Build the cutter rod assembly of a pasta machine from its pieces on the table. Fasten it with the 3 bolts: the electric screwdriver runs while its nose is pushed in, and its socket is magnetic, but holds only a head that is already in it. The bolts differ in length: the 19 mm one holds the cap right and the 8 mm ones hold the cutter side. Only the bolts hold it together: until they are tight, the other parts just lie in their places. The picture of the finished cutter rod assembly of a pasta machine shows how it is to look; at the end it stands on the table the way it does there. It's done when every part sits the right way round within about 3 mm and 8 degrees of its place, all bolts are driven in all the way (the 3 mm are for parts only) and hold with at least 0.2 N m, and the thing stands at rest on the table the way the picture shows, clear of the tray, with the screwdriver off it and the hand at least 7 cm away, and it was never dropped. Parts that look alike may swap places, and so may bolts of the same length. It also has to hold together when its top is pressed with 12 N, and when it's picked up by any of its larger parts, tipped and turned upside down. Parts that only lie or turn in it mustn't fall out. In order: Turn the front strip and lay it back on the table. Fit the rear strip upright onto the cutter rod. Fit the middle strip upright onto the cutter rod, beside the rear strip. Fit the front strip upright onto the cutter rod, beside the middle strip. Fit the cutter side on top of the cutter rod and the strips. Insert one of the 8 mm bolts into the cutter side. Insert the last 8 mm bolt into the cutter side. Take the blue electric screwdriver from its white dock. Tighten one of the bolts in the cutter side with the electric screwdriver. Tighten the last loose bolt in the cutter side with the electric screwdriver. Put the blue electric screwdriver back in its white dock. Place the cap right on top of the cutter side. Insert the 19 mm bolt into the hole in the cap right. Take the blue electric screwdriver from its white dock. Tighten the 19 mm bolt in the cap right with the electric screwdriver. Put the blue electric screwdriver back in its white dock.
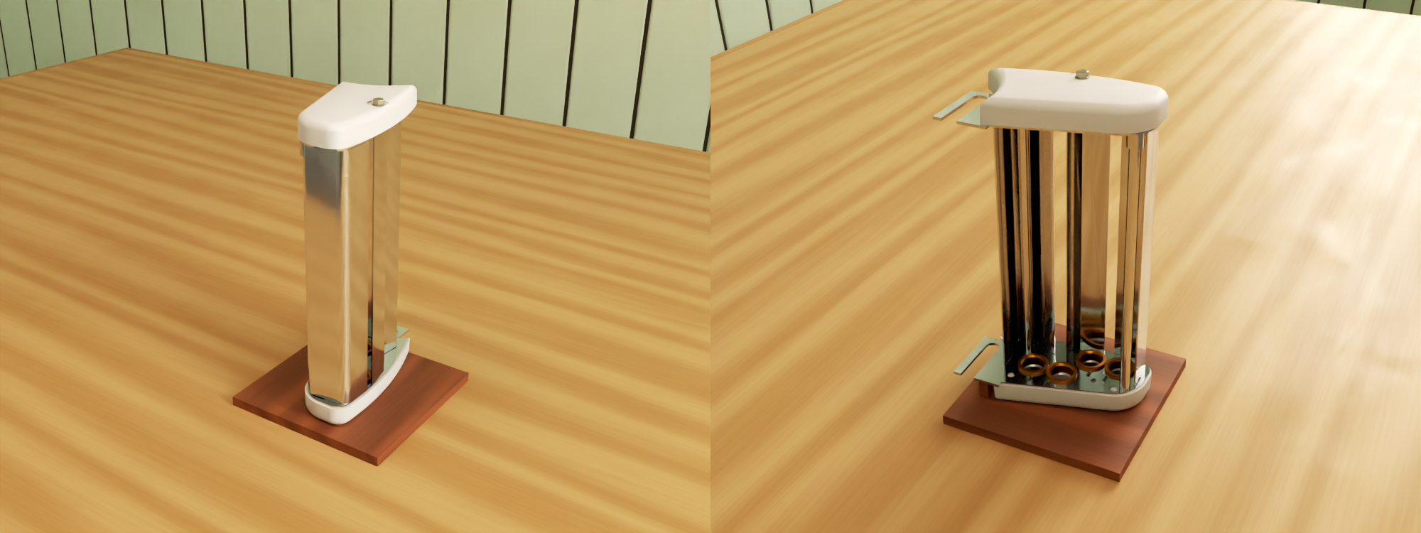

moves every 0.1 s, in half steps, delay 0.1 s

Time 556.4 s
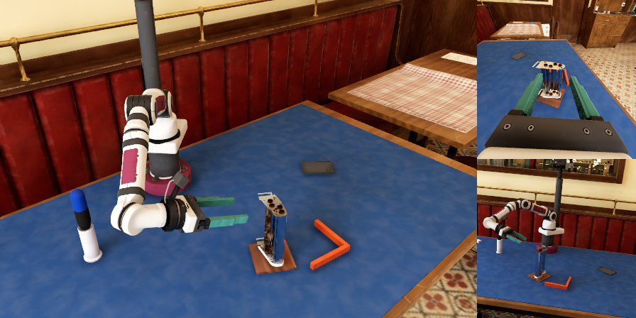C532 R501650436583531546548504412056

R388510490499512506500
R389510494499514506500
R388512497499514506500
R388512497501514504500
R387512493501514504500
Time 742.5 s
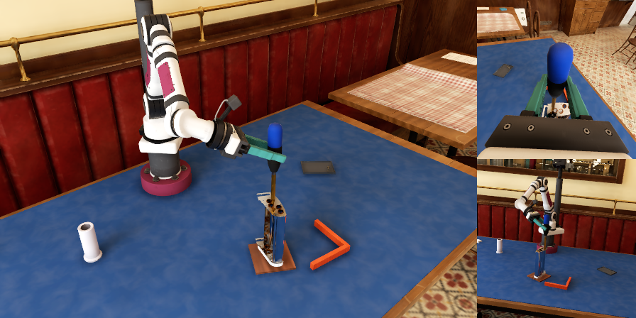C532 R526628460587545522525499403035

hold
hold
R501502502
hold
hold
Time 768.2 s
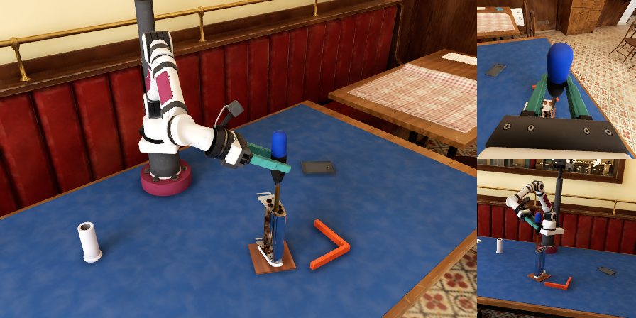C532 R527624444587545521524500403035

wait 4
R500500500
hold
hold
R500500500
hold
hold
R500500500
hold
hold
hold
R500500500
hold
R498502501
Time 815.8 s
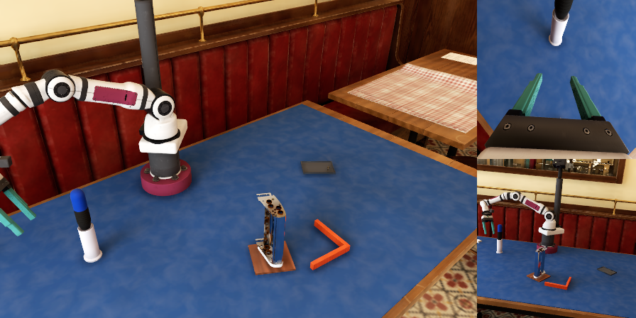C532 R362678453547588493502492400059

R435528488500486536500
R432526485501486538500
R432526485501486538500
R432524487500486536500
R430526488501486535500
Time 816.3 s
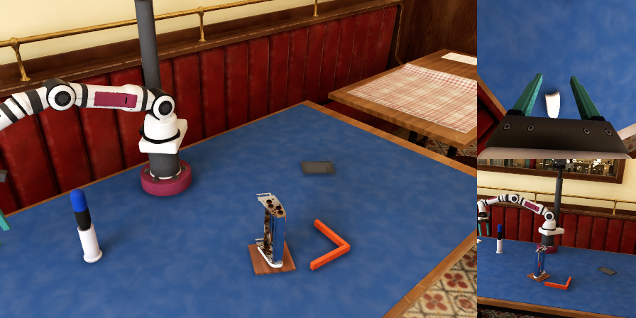C532 R345684450518598499517496401059

R430524484503484537500
R434526483501484535500
R440526485499486532500
R457530490500490522500
R480530494
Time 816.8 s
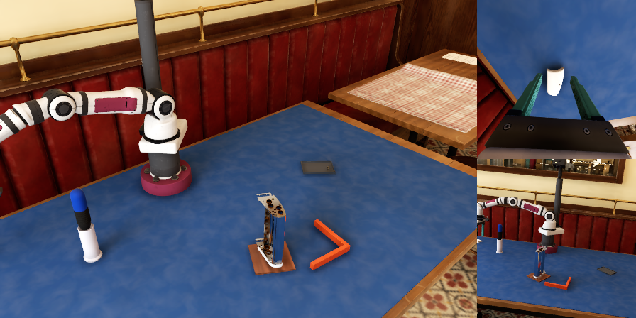C532 R328691447490600501529504404059

R494522499
R497508499499500503500
hold
hold
hold
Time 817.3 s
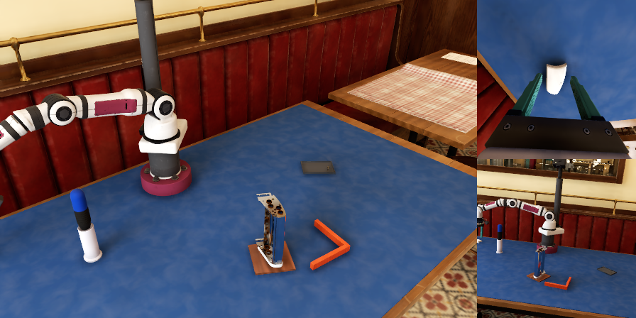C532 R325695446485599501531505405059

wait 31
R500506500
R498520501
R498530501500502500500
R498526501
R497516499
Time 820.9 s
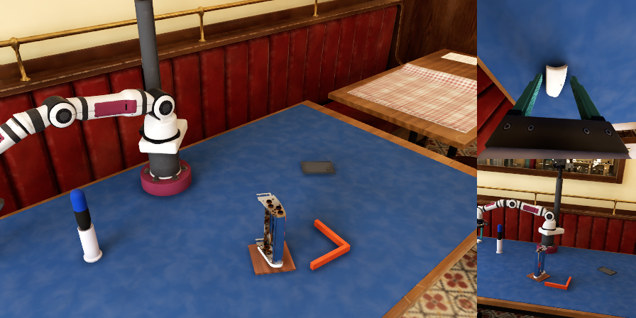C532 R325698446485599501531505405059

R497514499
R498512501
R498508501
hold
R500500500
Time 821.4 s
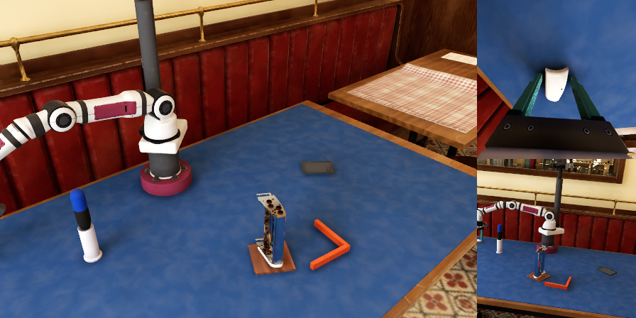C532 R324702446485599501530505405059

hold
hold
R500500500500500500494
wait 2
R500500500500500500494
hold
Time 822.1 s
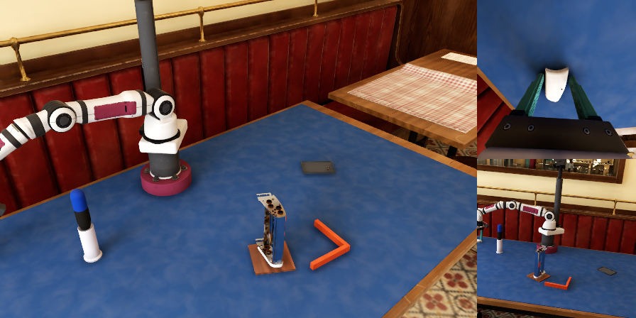C532 R324702446485599501530505405047

R500500500500500500494
hold
R500500500500500500494
hold
R500500500500500500494
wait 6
R500492500
R500476500
R500462500
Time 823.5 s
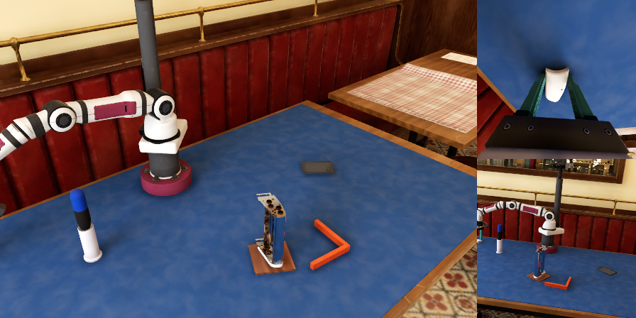C532 R324701446485599501530505405044

R500458500
R500464500
hold
hold
R500500500
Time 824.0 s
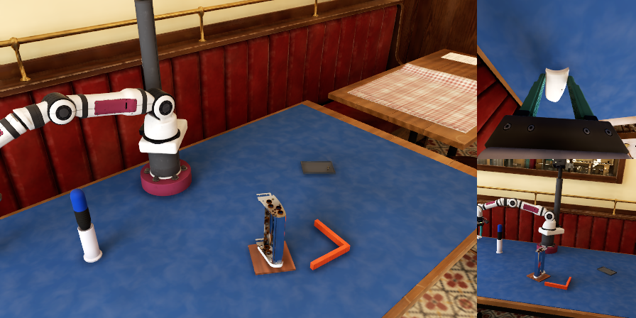C532 R324693446485599501530505405044

hold
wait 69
R502488499
R508472497500498500500
R531466489503492498500
R566474476507484493500
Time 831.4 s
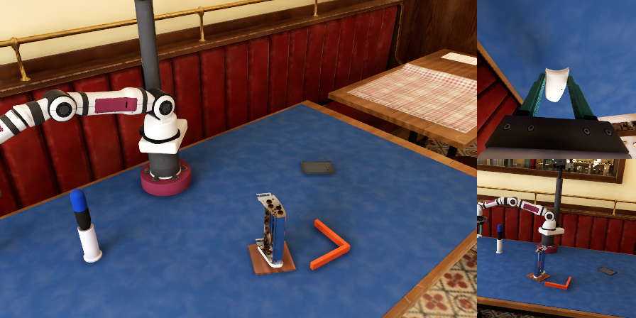C532 R325689446485599501531505405044

R592478468511478491500
R601476467511474491500
R605474470510472493500
R609476476510474493500
R611476480509474492500
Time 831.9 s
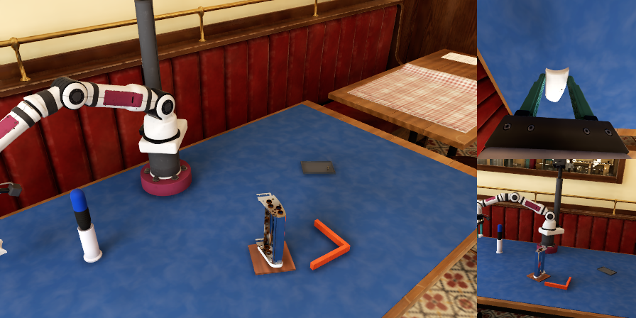C532 R349683438489599506551511415044

R608474482507474493500
R607472485507472493500
R608472486506472494500
R608470489506472494500
R607468495504472495500
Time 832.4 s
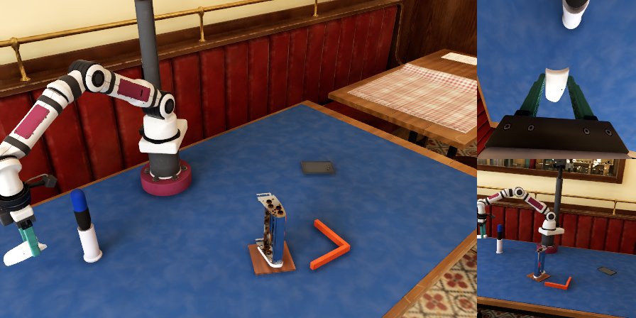C532 R377676433491599509570513430044

R608468496504474495500
R608472496502474496500
R607474499502474496500
R606474502501474494500
R608472504501474494500
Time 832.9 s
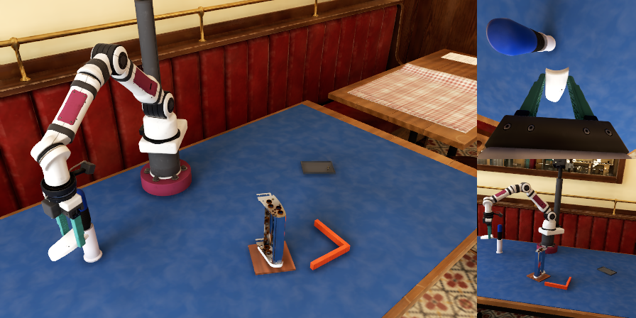C532 R404669432491599509585512449044

R610470504499474496500
R610472504499474496500
R608474504498474494500
R608476504498474494500
R608478504498474494500
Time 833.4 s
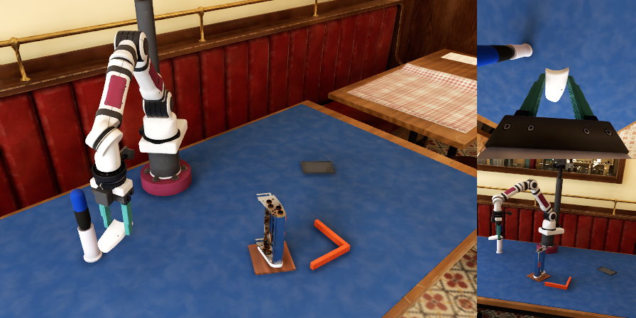C532 R432661432492600506595509470044

R609480505498474494500
R611480506497474495500
R611482506497474495500
R611484506497474495500
R610486507497474495500
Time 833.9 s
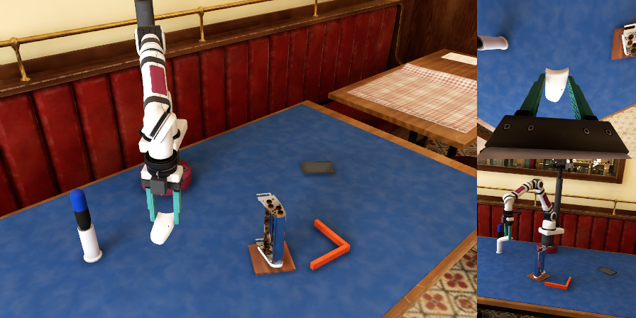C532 R460656433494600502599506492044

R610488511495474496500
R611488513494472494500
R611488513494472494500
R611486513494472494500
R610486519493474493500
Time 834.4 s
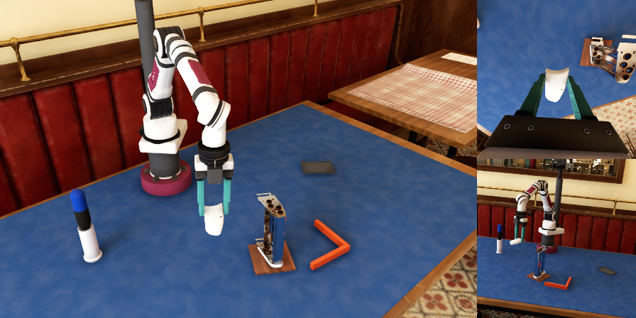C532 R489653436496600496599505516044

R610486521491474494500
R611486520491472494500
R603488518491474494500
R590492517493478493500
R564504513493484493500
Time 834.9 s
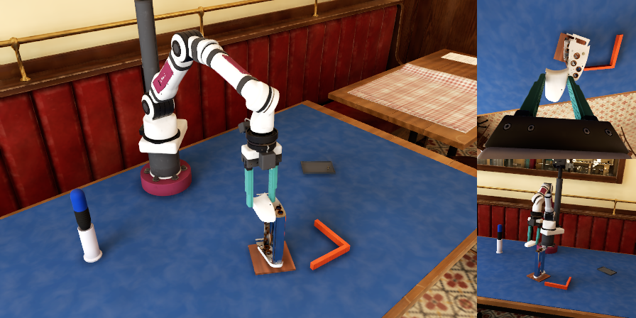C532 R516649441501599489593503538044

R534518509
R512520504
hold
hold
hold
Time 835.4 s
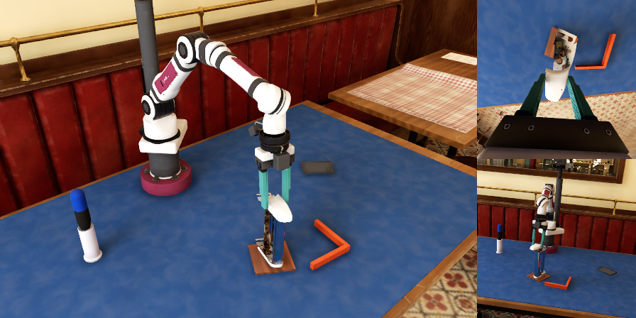C532 R523652443504599487591502542044

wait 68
R499502506
R497506521503500501500
R495510537506500501500
R492512543507502503500
R494510542506502501500
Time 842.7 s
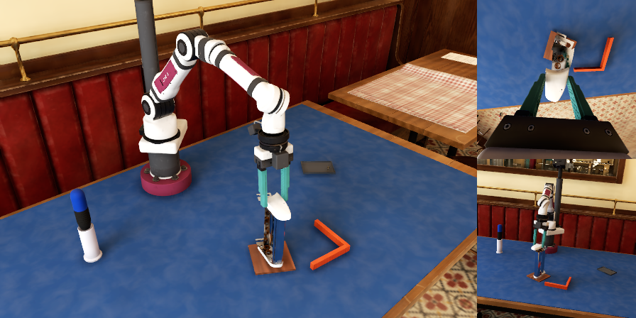C532 R522653446504599488591501542044

R496512531
R498512518503500501500
R498512508
R499508503
R500504500
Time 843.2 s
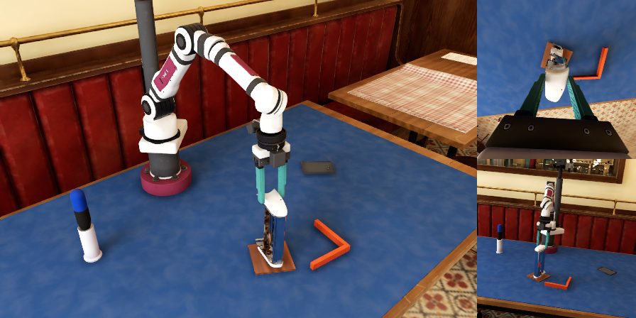C532 R521656453503600491591501542044

R500502500
hold
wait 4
R500502500
hold
R500502500
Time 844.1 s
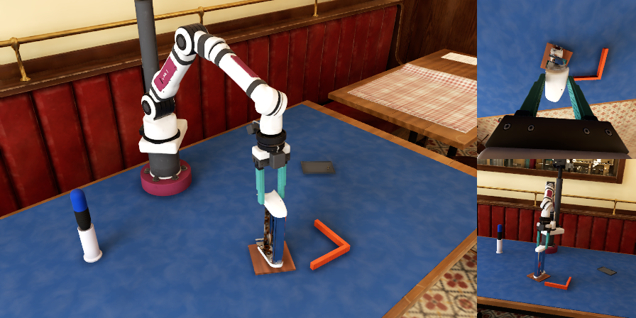C532 R521657453503600491591501541044

R500502500
R500504500
hold
hold
hold
hold
hold
R500500500
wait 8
R501500502
R499500503
R501500504
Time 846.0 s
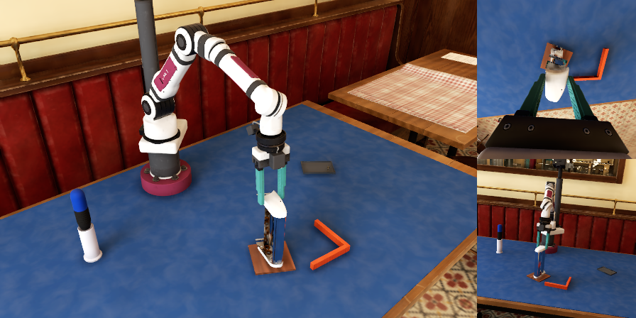C532 R521658453503600491591501541044

R499500503
R498500501500502500500
hold
R499500498
hold
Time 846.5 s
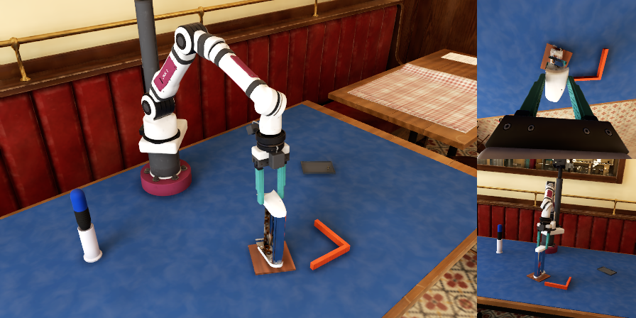C532 R521658454503600491591501541044

R501500497
R501500497
R500500500
hold
R498502501497498499500
R498504501
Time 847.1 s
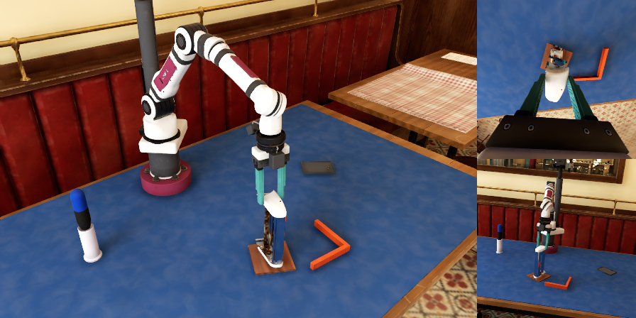C532 R521658454503600491591501541044

R500504500496496498500
R500502500497498499500
R500502500497500499500
R503502501498504501500
R503500501498506501500
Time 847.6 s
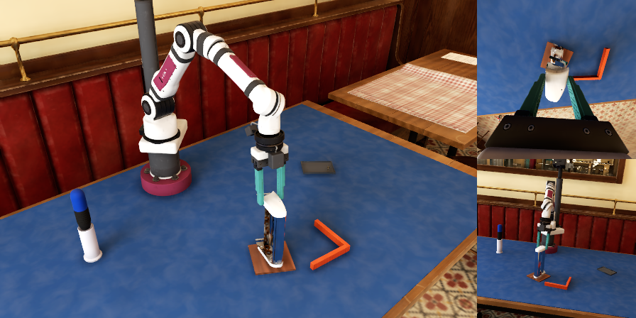C532 R521658454505599488591501542044

hold
R500500500499502498500
R500500500499498498500
hold
hold
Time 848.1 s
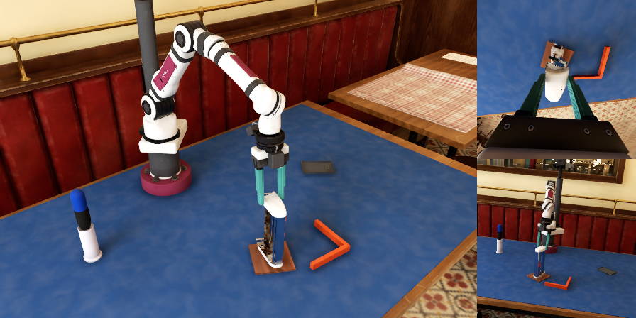C532 R521658454504599487591501541044

hold
hold
hold
R500502500500500500514
R500502500500500500510
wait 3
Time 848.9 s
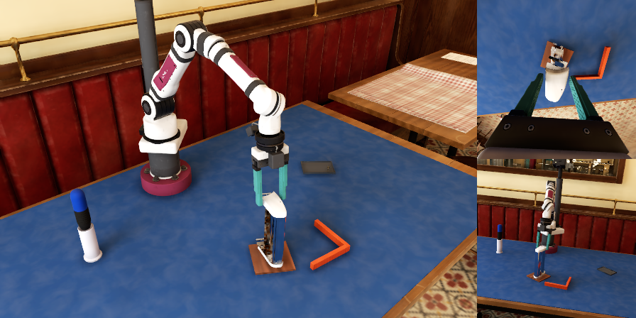C532 R521658454504599487591501541054

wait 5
R500494500
R500486500
R500480500
R500478500
R500482500
hold
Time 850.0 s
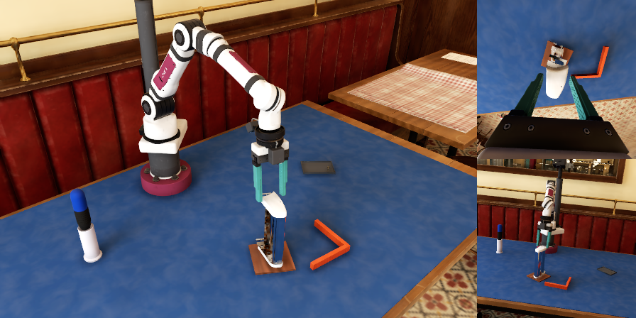C532 R521655454504599487591501541054

hold
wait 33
R500500500500500500460
R498500497503508501460
R497500492508518502460
R498500489511524502460
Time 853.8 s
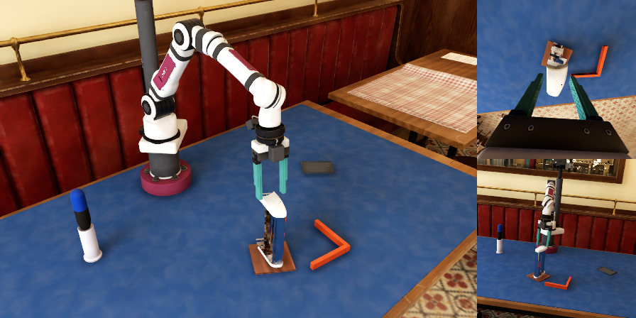C532 R521654454504599487592501539049

R498500489512524504466
R498500489511524505500
R499500491509524503500
R498502494506516501500
R498504497503508501500
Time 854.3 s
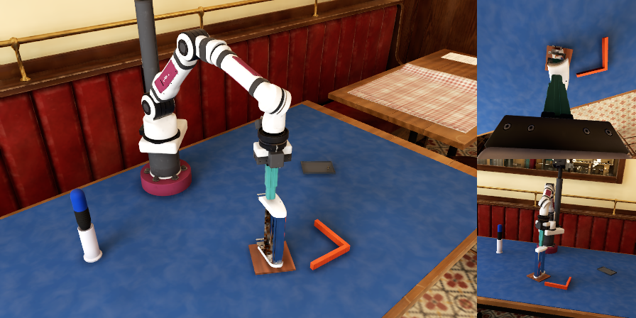C532 R520654451499600497598502519000

R499504498
R500504500
R500504500
R500504500
R500504500
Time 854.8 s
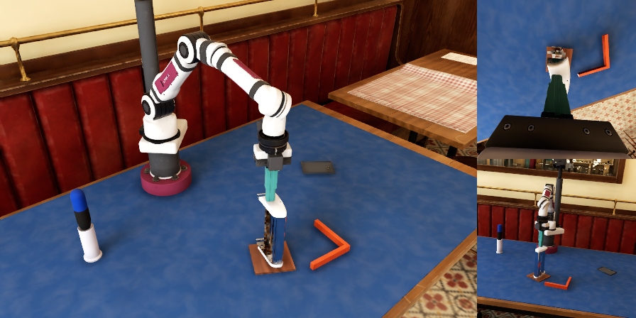C532 R520655451499600498599502515000

R500504500
hold
hold
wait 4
R500502500
hold
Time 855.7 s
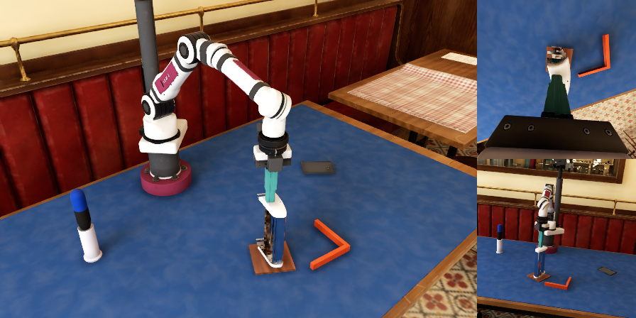C532 R520656451499600498599502515000

R500504500
hold
hold
hold
R500504500
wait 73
R500494500
R500474500
R510464515500500500514
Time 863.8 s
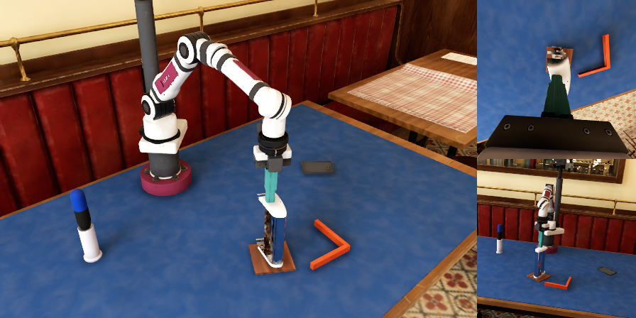C532 R520655451499600498599502515000

R532474548501500502510
R552492576502502503500
R562504586503504505500
R564512590503504505500
R562520591
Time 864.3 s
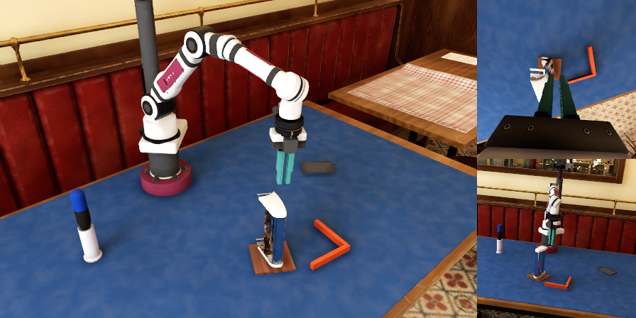C532 R530651466496600499599504514010

R560526592504502502500
R561532589504502502500
R562536586502502503500
R560540585501502502500
R559544586503502501500
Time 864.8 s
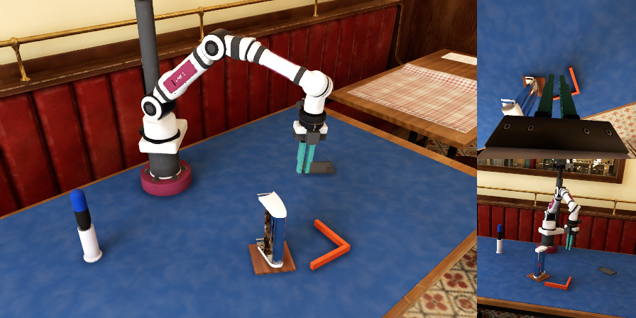C532 R546659488492600500599508512010

R556546585503504501500
R554546586503504501500
R556546590502504499500
R556544592502504499500
R553544592502504499500
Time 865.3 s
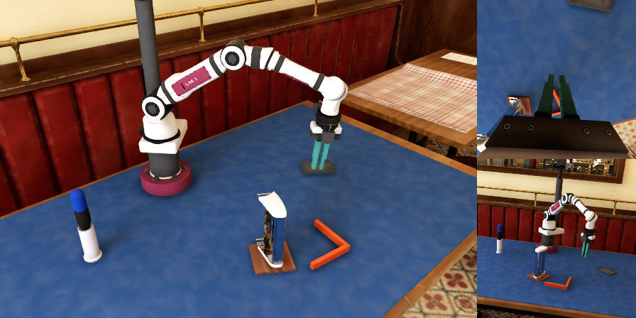C532 R560670511491600501599509509010

R550542594501504497500
R548540598499506496500
R543540601499506496500
R539540603498506494500
R536542603498506494500
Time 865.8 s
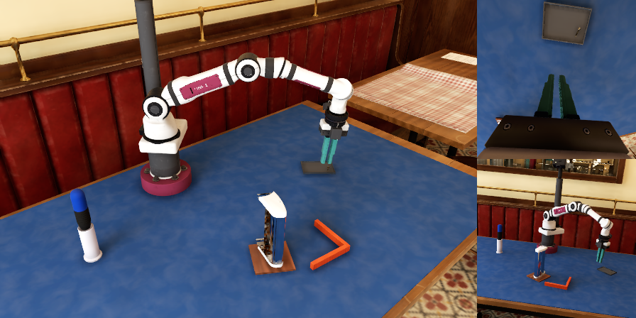C532 R572681535492600500600508504010

R534546602499506491500
R528548594499504491500
R524546580499504491500
R518542560
R510540534501502494500
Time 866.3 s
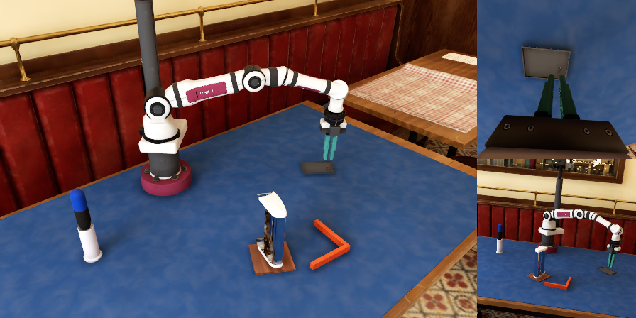C532 R579692558497600498600503500010

R506532513
hold
hold
R502500499
hold
hold
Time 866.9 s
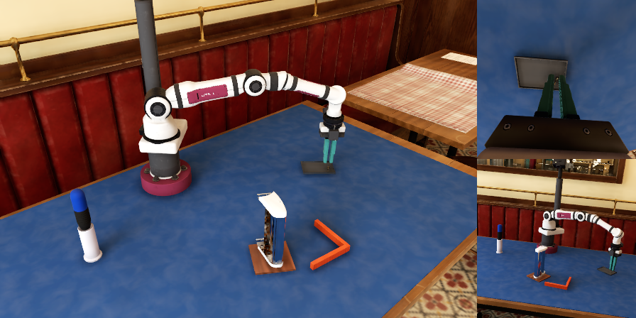C532 R580697561499600498600501500010

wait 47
R500506500500502500500
R502518499500508500500
R503522498501508502500
R502516499
R500512500500502500500
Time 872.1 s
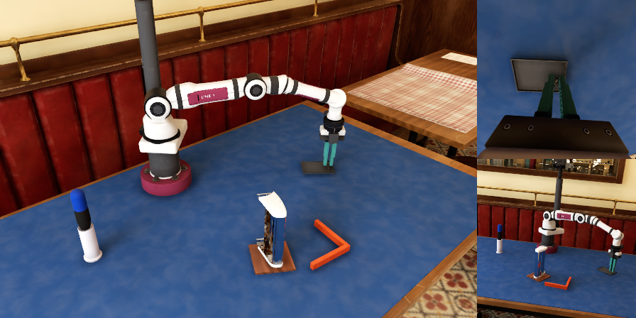C532 R580700561498600499600502496010

R500508500
R502506499
R500504500
R500502500
hold
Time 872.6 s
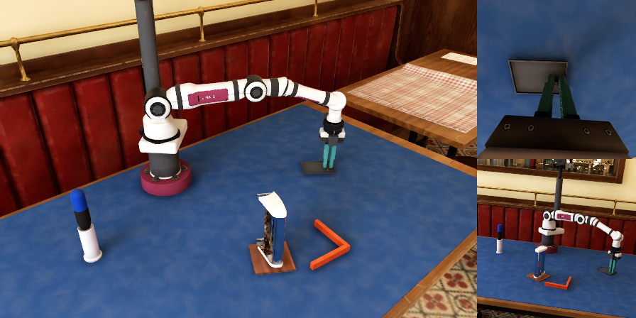C532 R580702561498600499600501495010

hold
hold
R500502500
hold
R500504500
R500504500
R500506500
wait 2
R500504500
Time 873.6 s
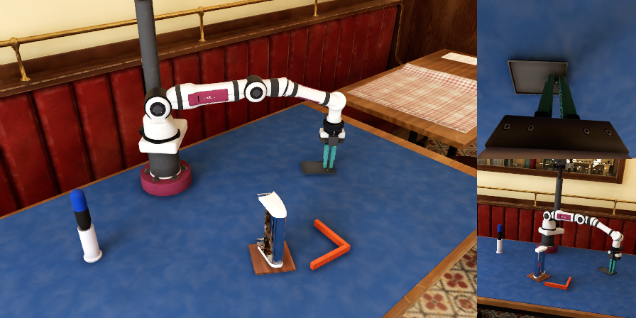C532 R580702561498600498600501495010

hold
hold
hold
hold
hold
R500504500500500500490
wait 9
R500502500
R500492500
R498482501
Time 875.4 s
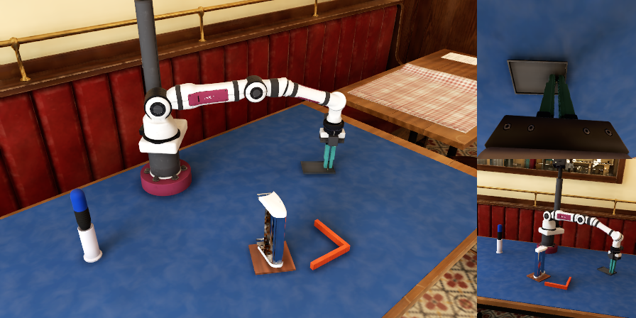C532 R580702561498600498600501495006

R496478505
R493484507
R489486509
R490488511
hold
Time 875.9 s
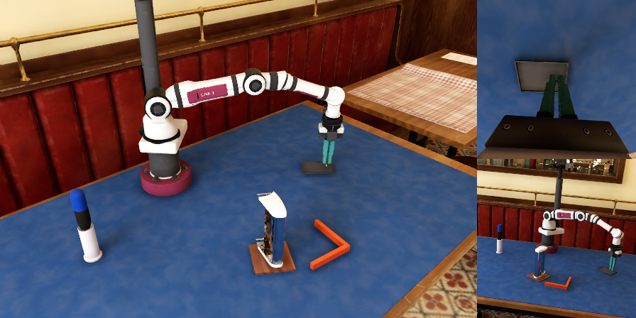C532 R579698563499600498600501495006

hold
hold
R500498500
hold
hold
hold
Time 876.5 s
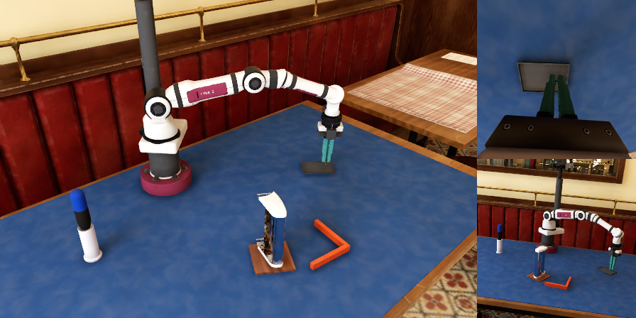C532 R578697563498600498600501495006

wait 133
R500492500
R499474498
R501458483504500499500
R503450450513502501500
R503450421522506500500
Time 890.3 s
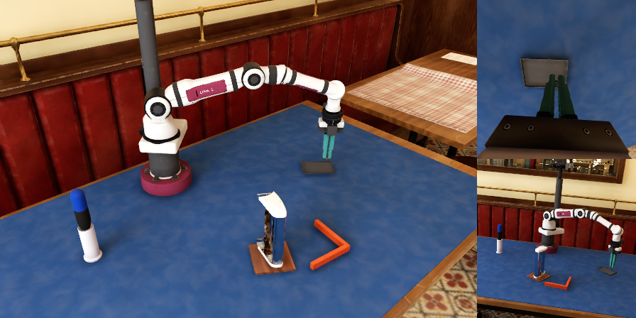C532 R578691561499600501600501495006

R500456409526508500500
R495462405527508497500
R487466403527508497500
R481464402528510496500
R478464404530512495500
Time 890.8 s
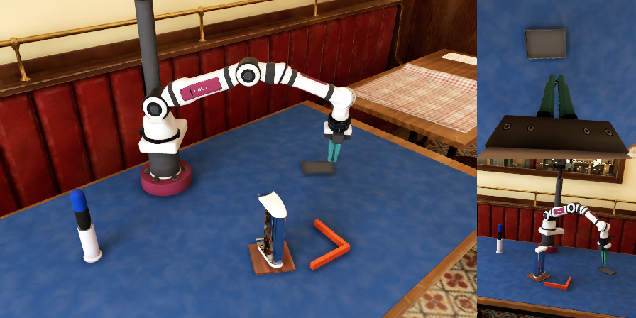C532 R577681537502597524599501488006

R475464407531512492500
R468464408531514489500
R464462409532514486500
R461462411531514485500
R458460410528514484500
